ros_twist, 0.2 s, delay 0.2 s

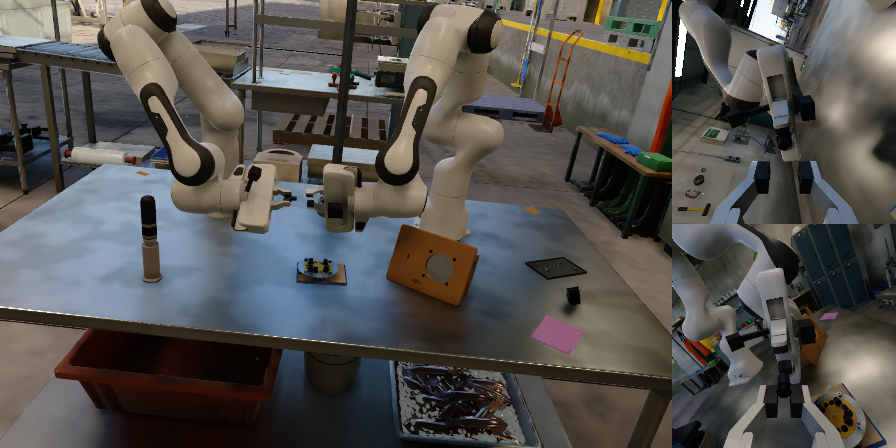R 409 -106 960, 0 100 9, 86 4 -50, 10. L 408 -43 966, -1 -100 -9, -35 8 -93, 24. Camera 1668 50 1460, -91 -2 -40, -6 99 9

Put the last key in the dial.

right_twist: {linear: {x: 0.000, y: -0.001, z: 0.000}, angular: {x: 0.00, y: 0.00, z: 0.00}}
right_gripper: {position: 0.000}
left_twist: {linear: {x: -0.009, y: -0.043, z: -0.001}, angular: {x: -0.01, y: -0.06, z: 0.04}}
left_gripper: {position: 0.024}
